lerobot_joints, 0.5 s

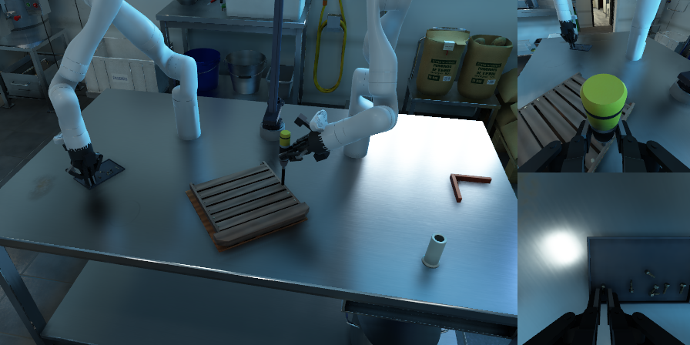R joints -21 41 16 108 -19 34 -70, 433 -556 31, -1 0 -100, -88 47 1, 8. L joints 1 33 6 122 -60 68 -25, 362 106 175, -20 -79 -58, -97 25 0, 31. Camera 1415 218 914, -78 -15 -61, -19 98 0
{"right_j1.pos": -20.7, "right_j2.pos": 40.9, "right_j3.pos": 15.7, "right_j4.pos": 108.2, "right_j5.pos": -18.6, "right_j6.pos": 33.7, "right_j7.pos": -69.9, "right_grip.pos": 9, "left_j1.pos": 1.0, "left_j2.pos": 33.1, "left_j3.pos": 6.0, "left_j4.pos": 121.9, "left_j5.pos": -60.4, "left_j6.pos": 67.9, "left_j7.pos": -24.6, "left_grip.pos": 37}

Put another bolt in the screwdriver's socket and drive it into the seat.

{"right_j1.pos": -20.9, "right_j2.pos": 41.5, "right_j3.pos": 15.3, "right_j4.pos": 108.5, "right_j5.pos": -18.9, "right_j6.pos": 32.8, "right_j7.pos": -69.7, "right_grip.pos": 10, "left_j1.pos": 1.0, "left_j2.pos": 33.0, "left_j3.pos": 6.0, "left_j4.pos": 121.8, "left_j5.pos": -60.4, "left_j6.pos": 68.0, "left_j7.pos": -24.6, "left_grip.pos": 0}
